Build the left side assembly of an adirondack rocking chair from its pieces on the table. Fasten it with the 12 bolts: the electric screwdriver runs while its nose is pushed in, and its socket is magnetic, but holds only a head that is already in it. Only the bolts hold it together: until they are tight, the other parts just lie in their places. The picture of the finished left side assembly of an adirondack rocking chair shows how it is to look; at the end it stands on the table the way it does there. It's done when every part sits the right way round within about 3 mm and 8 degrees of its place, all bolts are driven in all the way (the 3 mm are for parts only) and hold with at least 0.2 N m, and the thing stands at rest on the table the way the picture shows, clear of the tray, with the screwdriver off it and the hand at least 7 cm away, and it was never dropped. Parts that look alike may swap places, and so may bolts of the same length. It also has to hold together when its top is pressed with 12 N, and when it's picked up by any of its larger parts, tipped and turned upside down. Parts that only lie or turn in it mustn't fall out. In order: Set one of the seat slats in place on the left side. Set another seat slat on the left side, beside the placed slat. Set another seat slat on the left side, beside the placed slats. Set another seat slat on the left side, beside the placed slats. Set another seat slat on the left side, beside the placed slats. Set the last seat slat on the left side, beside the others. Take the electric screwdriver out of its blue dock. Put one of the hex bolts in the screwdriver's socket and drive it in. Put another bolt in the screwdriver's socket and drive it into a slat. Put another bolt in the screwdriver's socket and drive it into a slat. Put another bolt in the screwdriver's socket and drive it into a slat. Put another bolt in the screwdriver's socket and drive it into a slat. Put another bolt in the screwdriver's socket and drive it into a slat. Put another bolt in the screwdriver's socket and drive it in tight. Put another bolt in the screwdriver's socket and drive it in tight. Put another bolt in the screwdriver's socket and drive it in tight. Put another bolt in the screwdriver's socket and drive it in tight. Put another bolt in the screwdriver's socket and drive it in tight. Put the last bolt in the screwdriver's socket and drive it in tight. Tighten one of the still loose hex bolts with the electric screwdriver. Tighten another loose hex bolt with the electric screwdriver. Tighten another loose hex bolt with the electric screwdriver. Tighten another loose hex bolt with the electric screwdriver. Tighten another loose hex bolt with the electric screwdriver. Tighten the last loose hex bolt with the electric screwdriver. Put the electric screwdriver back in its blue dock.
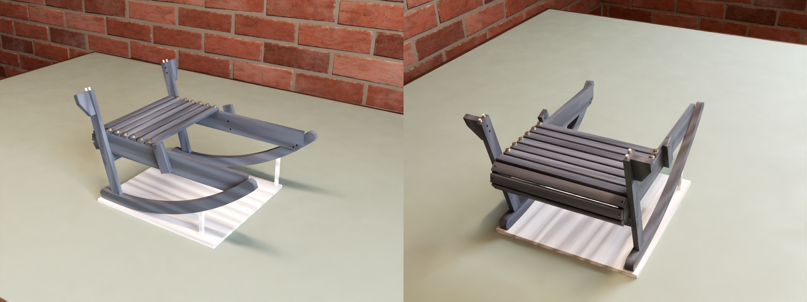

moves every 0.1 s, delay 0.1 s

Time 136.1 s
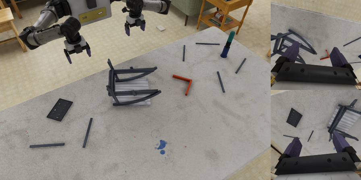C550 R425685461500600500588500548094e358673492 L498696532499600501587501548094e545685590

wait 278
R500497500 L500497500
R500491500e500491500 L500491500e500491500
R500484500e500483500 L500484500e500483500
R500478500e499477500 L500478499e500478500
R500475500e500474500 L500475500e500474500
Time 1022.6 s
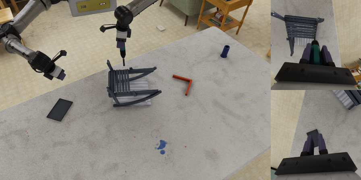C550 R399705448521592534586500448016e330665487 L478686487482598501502499600030e548616534

hold
hold
L500499500500500499500
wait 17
L501500500
L501502500
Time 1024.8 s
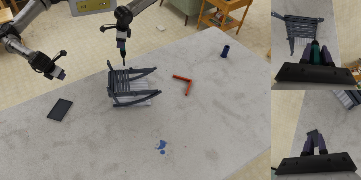C550 R399705447521592534586500448016e330665487 L478686487483599501502499600030e548616534

L500505500
L500509500e499502496
L500511500
L499511500
L500510500
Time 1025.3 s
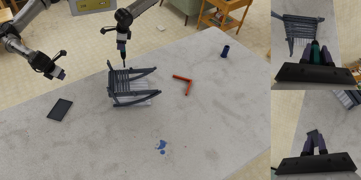C550 R399705447521592534586500448016e330665487 L478691487483599501502499600030e548618532

L500507500
L500504500
L500502500
hold
L500500501
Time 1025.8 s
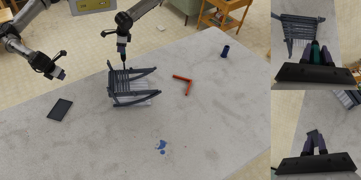C550 R399704447521592534586500448016e330665487 L478694487483599501502499600030e548619531

hold
L499500500
L499500499
L500500499
L501500499
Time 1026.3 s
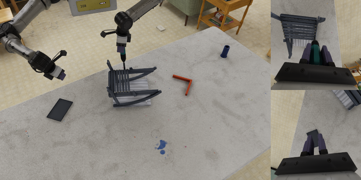C550 R399705447521592534586500448016e330665487 L477694487483599502502499600030e547619531

hold
L500500500
L500500500
hold
L500499499
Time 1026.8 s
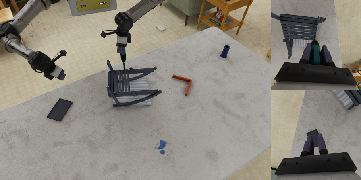C550 R399705448521592534586500448016e330665487 L478694487483599501502499600030e548619531

hold
hold
hold
hold
hold
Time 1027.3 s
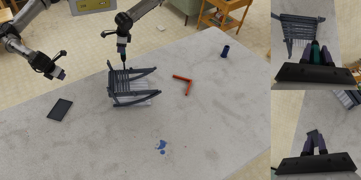C550 R399705448521592534586500448016e330665487 L478694487483599502501499600030e547619531

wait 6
L500500500
L500501500
L500502499
L500504499
L500505500
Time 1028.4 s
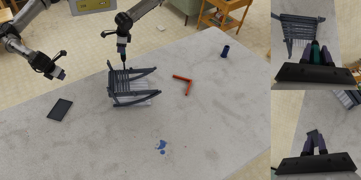C550 R399705447521592534586500448016e330665487 L478694487483599502501498600030e547620531

hold
hold
hold
hold
L500503501
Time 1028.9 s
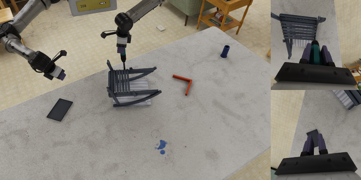C550 R399705447521592534586500448016e330665487 L478695487483599502501498600030e547620531

hold
hold
L500503500
hold
hold
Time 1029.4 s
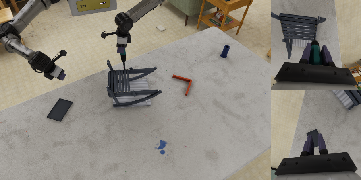C550 R399705447521592534586500448016e330665487 L478695487483599501501499600030e547620531

L500503500
L500504500
hold
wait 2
L500502500
L500499500
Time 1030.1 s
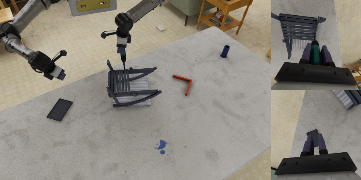C550 R399705447521592534586500448016e330665487 L478695487483599502501499600030e547620531

L500498500
hold
hold
hold
hold
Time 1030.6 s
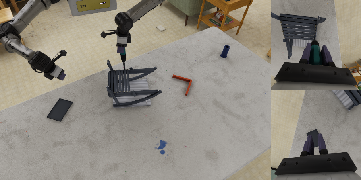C550 R399704447521592534586500448016e330665487 L478695487483599502501499600030e548620531

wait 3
L501500500
L501500500499501501500
L502500499
L504500499500500502500e503501503
L506500499499500504500
L509500500499500506500
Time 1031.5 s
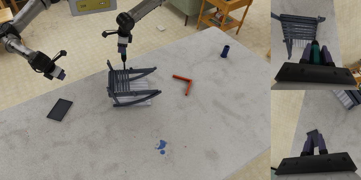C550 R399705447521592534586500448016e330665487 L479694487479598502502499600030e550621533

L511500501498500508500
L512500500499500509500
L512501500499500509500
L512501501499500509500
L513502501498500509500
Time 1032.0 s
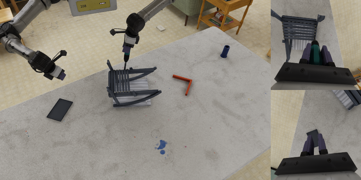C550 R399704447521592534586500448016e330665487 L485694488464593501502500600030e558626540

L513502501499500510500
L513503500499500510500
L511503501499500509500
L511504501499500509500
L511504501499500509500
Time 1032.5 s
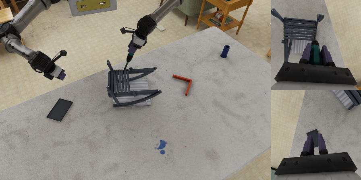C550 R399704447521592534586500448016e330665487 L493696488446584499502502600030e568637550

L511504500499500509500
L510504500499499508500
L508503500499499507500
L505502500499500505500
L504499500
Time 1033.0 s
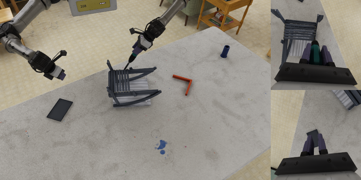C550 R399705448521592534586500448016e330665487 L498698489435576498501504600030e571643556

L503496499500500501500
L503492499500500500500
L501488499501500497500e498488498
L496485499501500492500
L489484498501500487500
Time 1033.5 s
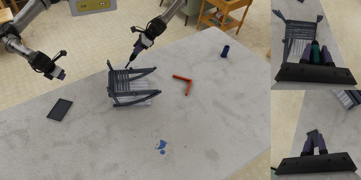C550 R399705448521592534586500448016e330665487 L498693488439579499502503600030e571639555

L481484498501500483500
L473484497501500479500
L471487498501500478500
L476491498501500480500e467465470
L483495499501500485500
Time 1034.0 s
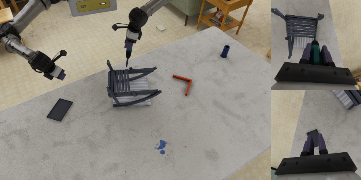C550 R399704447521592534586500448016e330665487 L486687487469595501502500600030e560624543

L488496500501500491500
L492497500500500495500
hold
hold
hold
